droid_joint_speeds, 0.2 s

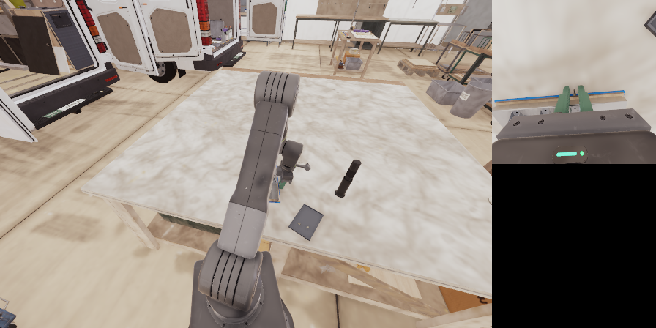R joints 27 57 82 8 43 -112, 506 -271 13, 2 10 -99, -98 18 0, 16. Torso joints 449. Base. Camera -86 -12 736, 73 -10 -68, -13 -99 0

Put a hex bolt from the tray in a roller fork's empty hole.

[0.01, 0.01, -0.01, 0.00, 0.01, -0.01, 0.89, 0.000, 0.000, 0.000, 0.00]
